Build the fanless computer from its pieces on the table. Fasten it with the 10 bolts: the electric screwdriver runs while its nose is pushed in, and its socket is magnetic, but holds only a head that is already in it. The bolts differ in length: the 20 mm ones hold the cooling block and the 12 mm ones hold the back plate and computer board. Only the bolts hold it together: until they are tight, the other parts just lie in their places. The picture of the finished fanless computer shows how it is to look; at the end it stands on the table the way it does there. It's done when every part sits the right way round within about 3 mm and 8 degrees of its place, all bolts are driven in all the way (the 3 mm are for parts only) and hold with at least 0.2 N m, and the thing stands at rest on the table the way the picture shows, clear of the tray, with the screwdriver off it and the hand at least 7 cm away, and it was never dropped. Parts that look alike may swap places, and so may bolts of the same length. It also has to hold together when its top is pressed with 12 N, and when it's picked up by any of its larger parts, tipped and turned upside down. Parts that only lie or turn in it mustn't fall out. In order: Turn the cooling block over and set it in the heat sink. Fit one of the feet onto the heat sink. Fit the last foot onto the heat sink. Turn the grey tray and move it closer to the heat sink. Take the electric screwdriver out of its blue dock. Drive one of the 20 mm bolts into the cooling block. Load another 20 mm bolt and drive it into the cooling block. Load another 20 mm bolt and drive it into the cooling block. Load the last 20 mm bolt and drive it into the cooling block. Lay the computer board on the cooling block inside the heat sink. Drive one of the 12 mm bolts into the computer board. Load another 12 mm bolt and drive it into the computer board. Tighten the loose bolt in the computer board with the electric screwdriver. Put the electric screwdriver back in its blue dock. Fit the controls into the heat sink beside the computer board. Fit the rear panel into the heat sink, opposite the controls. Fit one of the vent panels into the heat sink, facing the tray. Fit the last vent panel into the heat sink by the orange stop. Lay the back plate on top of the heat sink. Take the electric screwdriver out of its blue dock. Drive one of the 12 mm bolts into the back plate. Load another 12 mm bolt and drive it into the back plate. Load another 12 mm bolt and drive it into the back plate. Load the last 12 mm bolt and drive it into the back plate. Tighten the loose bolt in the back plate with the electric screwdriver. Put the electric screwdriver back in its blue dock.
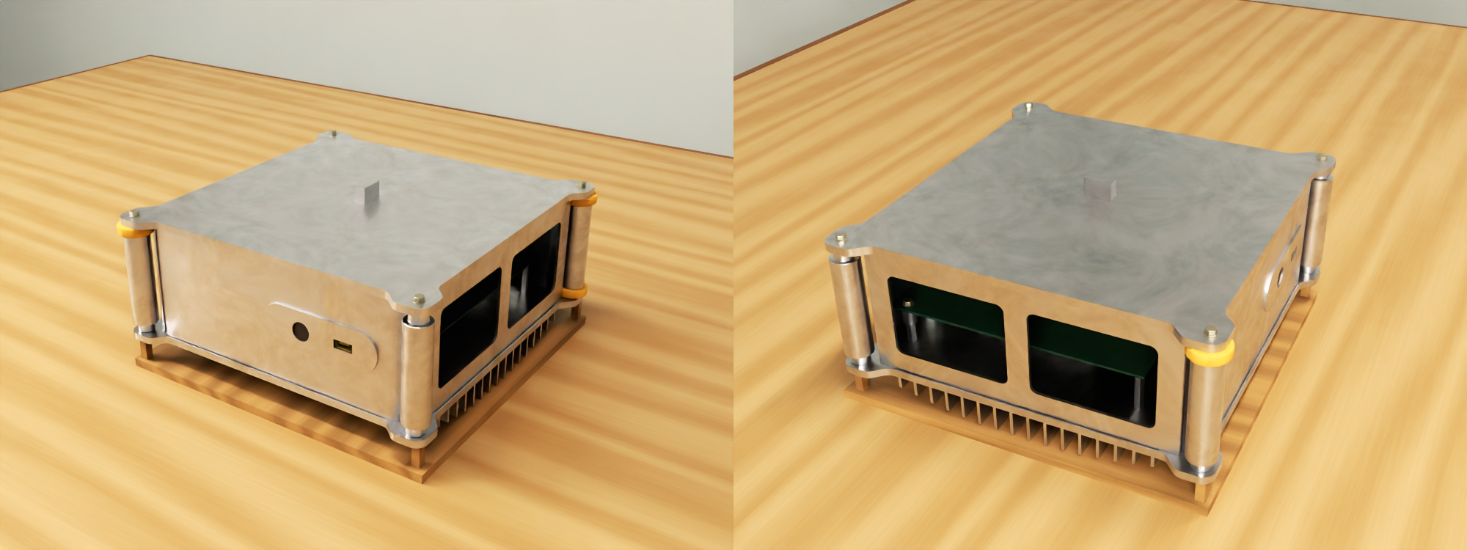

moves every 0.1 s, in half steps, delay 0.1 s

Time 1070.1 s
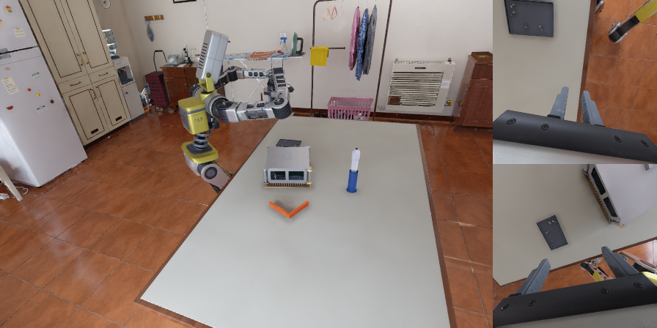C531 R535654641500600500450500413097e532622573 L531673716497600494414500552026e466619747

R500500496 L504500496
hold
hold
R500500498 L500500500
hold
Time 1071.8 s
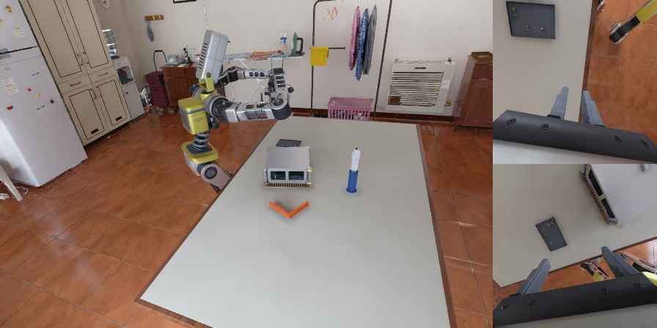C531 R536654639500600500449500414100e531623571 L532673715497600494415500552026e467619746

R550500433495500490500
R559500418493500491497
R562500412493500489500
R562502412493500487496
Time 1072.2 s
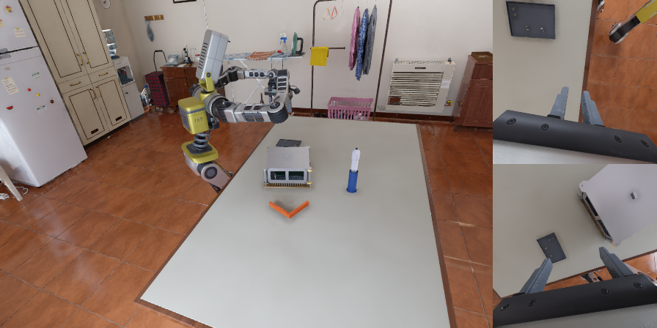C531 R545654626506600496449500414089e526623562 L532673715497600494415500552026e467619746

R562500410493500487500
R560500408491500489497
R560502408491500489500
R562502410493500487496
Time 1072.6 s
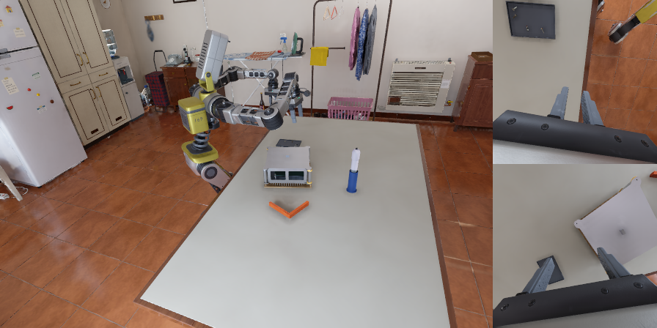C531 R559654606515598491449500414082e519626552 L532673715497600494415500552026e467619746

R564500410493500487500
R564500408493500487496
R562500408493502487500
R562500410493502487497
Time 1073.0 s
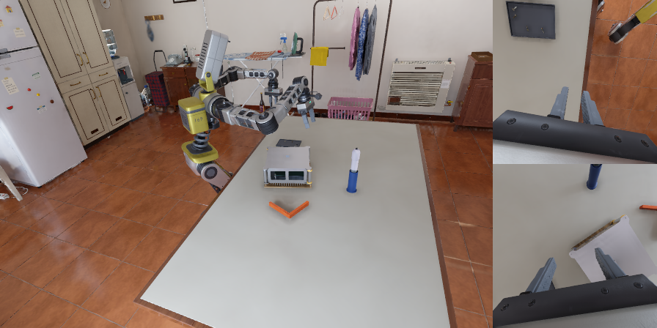C531 R572654586523596486449500414074e513628546 L532673715497600494415500552026e467619746

R562500412491500487500
R562498412491500487496
R562496412493500487500
R562498410493500487497
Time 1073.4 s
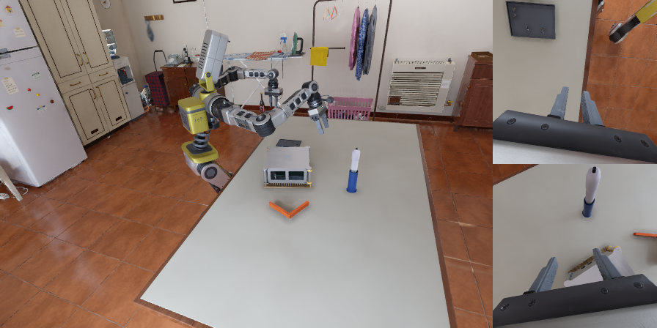C531 R585654567532593480448499414067e510629543 L532673715497600494415500552026e467619746

R566498411493500487500
R568498413493500487496
R568496413493500485500e515492513
R564496414493500485497
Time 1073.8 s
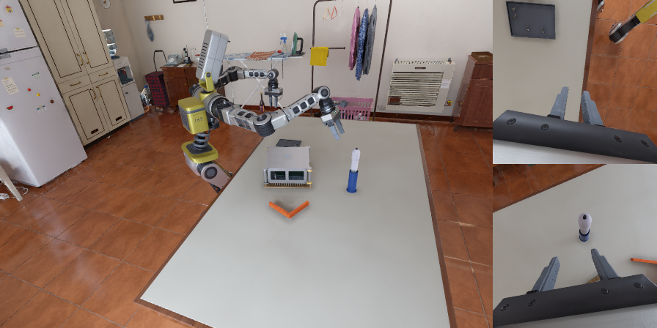C531 R599654547540589476448500414060e511629544 L532673715497600494415500552026e467619746

R561496420493500487500
R552500433493500489500
R538500454
R522498474497500494500
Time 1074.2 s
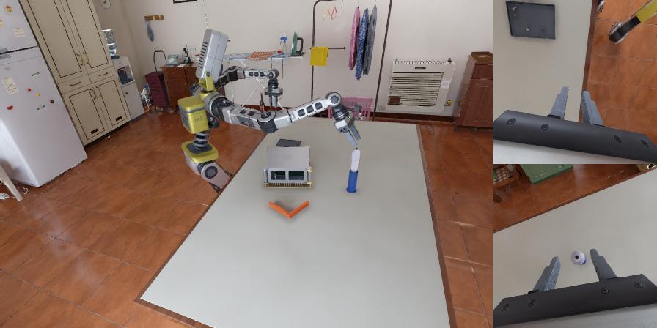C531 R611654529547584471448499414057e516628549 L532673715497600494415500552026e467618746

R511498491
hold
hold
hold
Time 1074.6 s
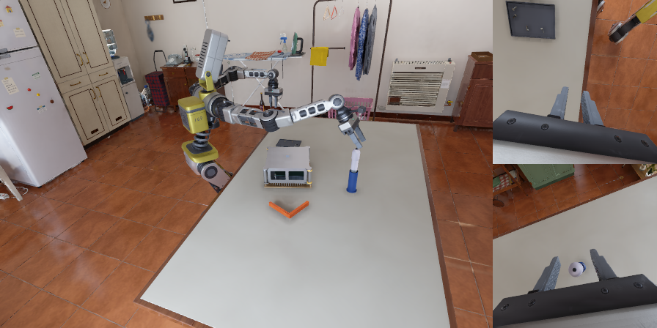C531 R614654526549582470448500414057e518627551 L532673715497600494415500552026e467618746

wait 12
R500502502
R501524506
R499550510
R499564508
